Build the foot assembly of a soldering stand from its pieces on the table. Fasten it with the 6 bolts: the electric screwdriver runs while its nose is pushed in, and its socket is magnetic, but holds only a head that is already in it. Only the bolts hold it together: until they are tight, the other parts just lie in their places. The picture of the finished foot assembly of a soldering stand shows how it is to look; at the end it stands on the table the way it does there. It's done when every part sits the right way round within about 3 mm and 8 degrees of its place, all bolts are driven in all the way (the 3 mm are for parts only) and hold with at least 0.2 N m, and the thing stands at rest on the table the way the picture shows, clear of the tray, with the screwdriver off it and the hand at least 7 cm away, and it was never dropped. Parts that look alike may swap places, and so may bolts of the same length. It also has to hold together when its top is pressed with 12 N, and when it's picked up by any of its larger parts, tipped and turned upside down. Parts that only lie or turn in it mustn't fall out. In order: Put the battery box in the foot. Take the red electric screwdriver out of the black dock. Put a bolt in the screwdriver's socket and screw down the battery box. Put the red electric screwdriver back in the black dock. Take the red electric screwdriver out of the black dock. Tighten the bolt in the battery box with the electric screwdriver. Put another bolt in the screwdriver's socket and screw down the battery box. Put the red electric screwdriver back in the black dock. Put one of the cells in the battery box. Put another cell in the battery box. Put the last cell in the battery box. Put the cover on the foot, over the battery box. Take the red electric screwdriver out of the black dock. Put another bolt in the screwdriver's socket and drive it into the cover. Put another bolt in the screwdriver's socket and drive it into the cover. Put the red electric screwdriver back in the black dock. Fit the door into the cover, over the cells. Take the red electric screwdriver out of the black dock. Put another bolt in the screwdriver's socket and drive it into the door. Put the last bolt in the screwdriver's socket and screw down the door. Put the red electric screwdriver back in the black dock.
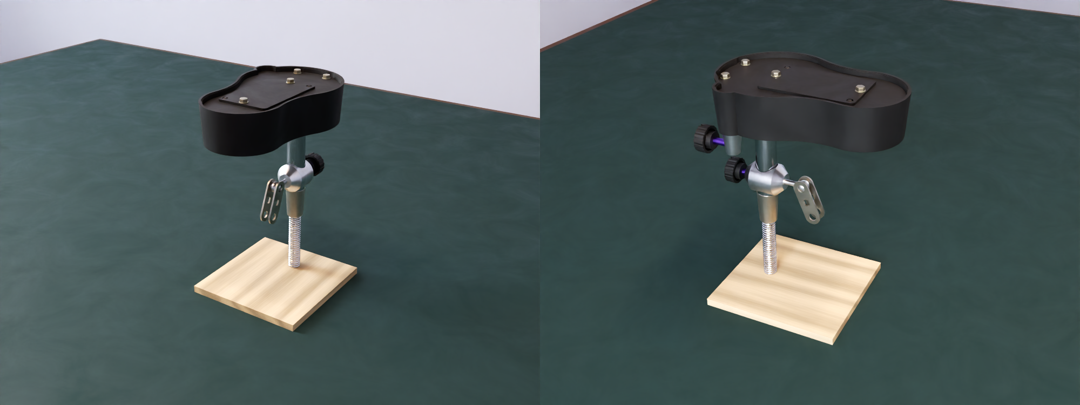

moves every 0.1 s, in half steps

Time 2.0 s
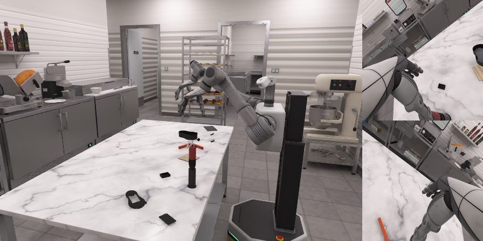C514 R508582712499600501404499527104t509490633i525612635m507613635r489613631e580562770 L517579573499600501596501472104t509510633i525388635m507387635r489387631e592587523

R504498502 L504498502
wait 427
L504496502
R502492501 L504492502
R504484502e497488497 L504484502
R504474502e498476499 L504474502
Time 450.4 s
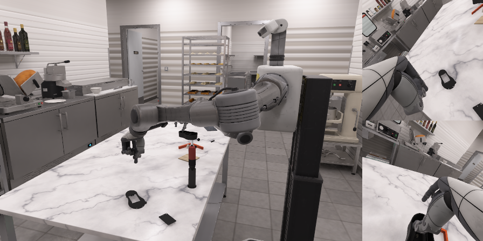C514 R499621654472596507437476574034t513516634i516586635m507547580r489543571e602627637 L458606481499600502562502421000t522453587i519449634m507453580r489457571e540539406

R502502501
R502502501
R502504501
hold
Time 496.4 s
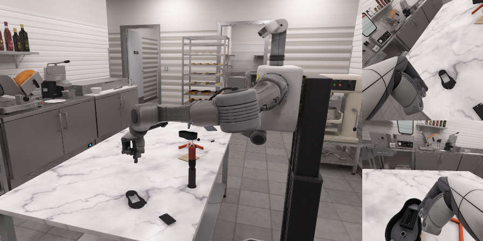C514 R515621656459587473426486565000t522548587i519551634m507547580r489544571e626629638 L458606481499600501562502421000t522453587i519449634m507453580r489457571e540540407

R468506474554516507500
R469510477554516507500
R473512481543514506500e488512453
R484514486529508504500e498504479
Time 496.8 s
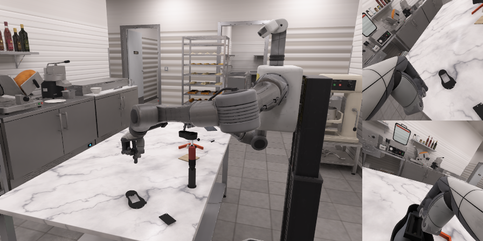C514 R508623653455589510434459563000t522548587i519551634m507547580r489544571e622633625 L458606481499600502562502421000t522453587i519449634m507453580r489457571e540540407

R494514493514504502500
R501514498
R503510499
R503506499
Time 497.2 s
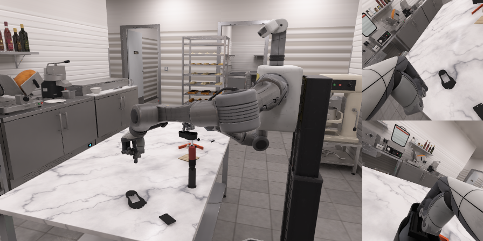C514 R507626652454587516435455562000t523548587i519551634m507547580r489544571e623633623 L458606481499600502562502421000t522453587i519449634m507453580r489457571e540540407

hold
R504502502
R504502502
R504502500
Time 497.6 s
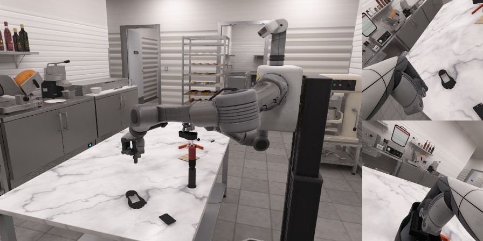C514 R507627652454587516435455562000t523548587i519551634m507547580r489544571e624633623 L458606481499600502562502421000t522453587i519449634m507453580r489457571e540540407

hold
hold
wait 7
R501494503
R500490504
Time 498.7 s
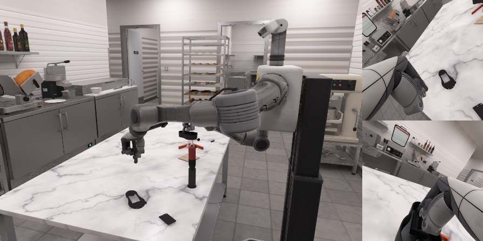C514 R507627651454587516435455562000t523548587i519551634m507547580r489544571e624633623 L458606481499600502562502421000t522453587i519449634m507453580r489457571e540540407

R501484503
R501480503
R506476505494498499500
R515476511486496496500
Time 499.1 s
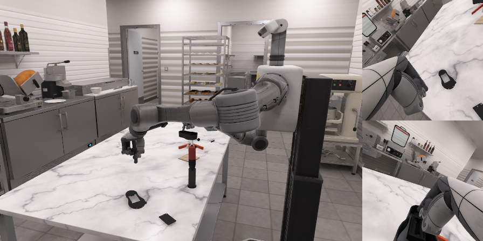C514 R507623652454588514435456562000t523548587i519551634m507547580r489544571e622633625 L458606481499600502562502421000t522453587i519449634m507453580r489457571e540540407

R528482521473492492500e502488549
R539490531460488491500
R544494538455486488500
R544494538453486488500
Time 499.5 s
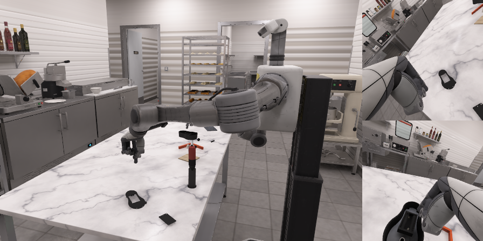C514 R514621656460591489428476565000t523548587i519551634m507547580r489544571e625629636 L458606481499600502562502421000t522453587i519449634m507453580r489457571e540540407

R540494533455486488500
R536494527461488489500
R525496518476492494500
hold
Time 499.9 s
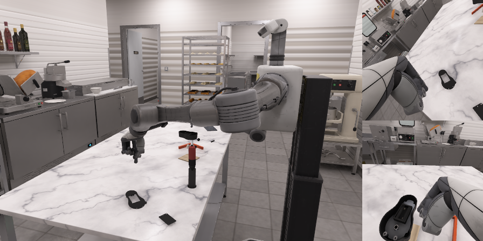C514 R521620661468587462422498562000t523548587i519551634m507547580r489544571e628625646 L458606481499600502562502421000t522453587i519449634m507453580r489457571e540540406

R504498502498500499500
hold
hold
hold
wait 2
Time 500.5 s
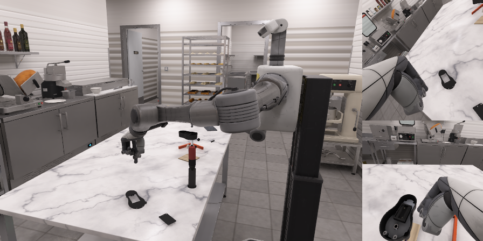C514 R521620661468586461422499562000t523548587i519551634m507547580r489544571e628625646 L458606481499600502562502421000t522453587i519449634m507453580r489457571e540540407

hold
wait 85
R497504492505504504500
R490508478515508511500
R484512467523514517500
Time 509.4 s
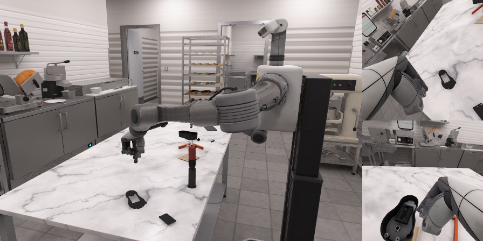C514 R519621658462587469425491565000t523548587i519551634m507547580r489544571e628627642 L458606482499600501562502421000t522453587i519449634m507453580r489457571e540540407

R479512458528518521500
R477516454529518524500
R476516452529518524500e515522408
R480516461524516520500e521512435
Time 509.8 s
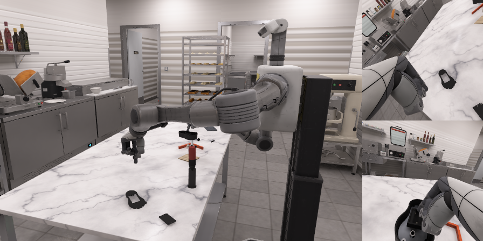C514 R513624650446584492437466570000t523548587i519551634m507547580r489544571e630633623 L458606481499600502562502421000t522453587i519449634m507453580r489457571e540540407

R487516470518512515500e517506453
R492516483511506509500e514502473
R498516495e512500499
R502514501501500503500e510498516
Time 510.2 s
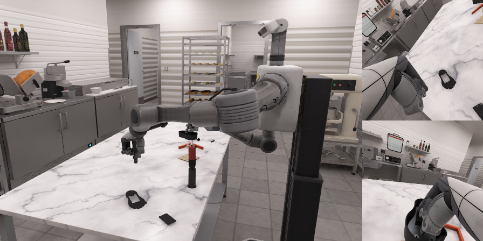C514 R512627647442581500442458570000t523548587i519551634m507547580r489544571e633633617 L458606481499600502562502421000t522453587i519449634m507453580r489457571e540540407

R503508503e508498521
R502504501
hold
hold
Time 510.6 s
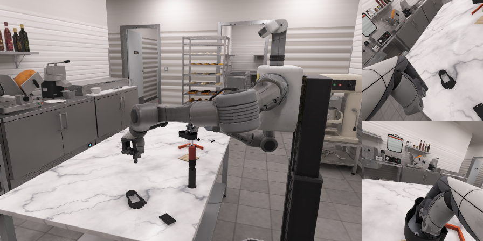C514 R512628647441581500442458570000t523548587i519551634m507547580r489544571e635633619 L458606481499600502562502421000t522453587i519449634m507453580r489457571e540540407

hold
Ri500501500
hold
Ri500502501
hold
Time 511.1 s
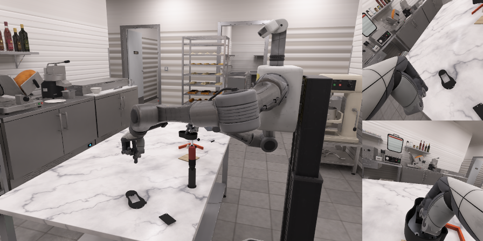C514 R512628647441581500442458570000t522548587i519550634m507547580r489544571e635633619 L458606481499600502562502421000t522453587i519449634m507453580r489457571e540540407

R503502503i499503501
Ri499503501
R505502504
R504502506
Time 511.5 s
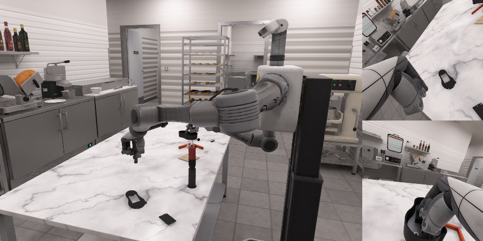C514 R512628647441581500442458570000t523548587i518553635m507547580r489544571e635633619 L458606481499600502562502421000t522453587i519449634m507453580r489457571e540540407

R504500506
R505500504
R505500504i500499500
R505502504
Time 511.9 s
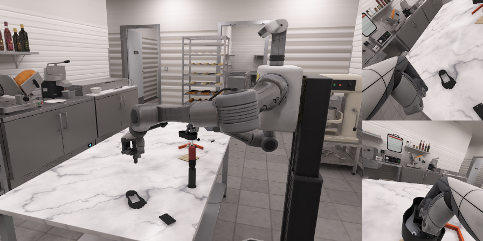C514 R512628648441581500442458570000t523548587i518553635m507547580r489544571e636633620 L458606481499600502562502421000t522453587i519449634m507453580r489457571e540540407

R505502504
R505502504
R505502504i500499500
R505500504
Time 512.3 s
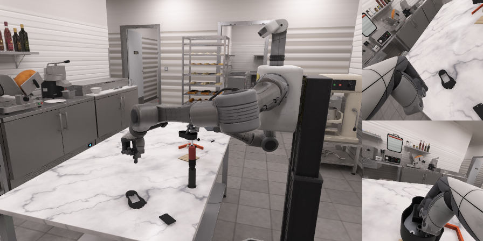C514 R513629649441581500442458570000t523548587i518552635m507547580r489544571e636633620 L458606481499600502562502421000t522453587i519449634m507453580r489457571e540540407

R505496504
R505490504
R503484503e495496515
R505480504498500499500
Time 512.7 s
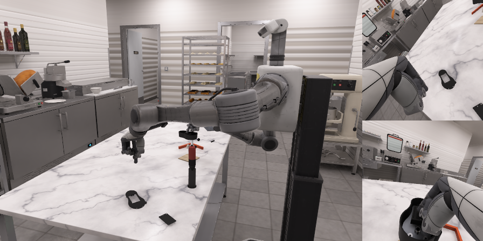C514 R513627649442581500442458570000t523548587i519551634m507547580r489544571e636633622 L458606481499600502562502421000t522453587i519449634m507453580r489457571e540540407

R505474504
R508476512487494494500
R514480526475486487500
R519484535467478481500
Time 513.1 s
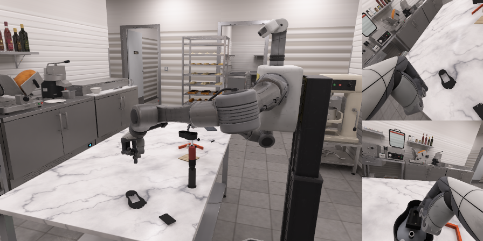C514 R515623652447584486435470570000t523548587i519551634m507547580r489544571e635630632 L458606481499600502562502421000t522453587i519449634m507453580r489457571e540540407

R520486538463476479500
R519486537463478479500
R517488532467480481500
R512490521477486488500
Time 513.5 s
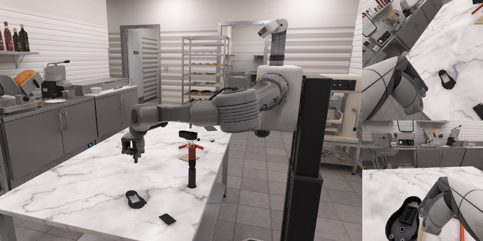C514 R519621658463583459422497563000t523548587i519551634m507547580r489544571e636620653 L458606482499600502562502421000t522453587i519449634m507453580r489457571e540540407

R508494510
R505496504
hold
hold
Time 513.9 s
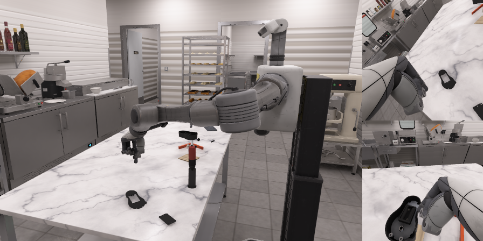C514 R520620658464583457422499562000t523548587i519551634m507547580r489544571e636618657 L458606481499600502562502421000t522453587i519449634m507453580r489457571e540540406

R502500501498500499500
hold
R502498501500500500500
hold
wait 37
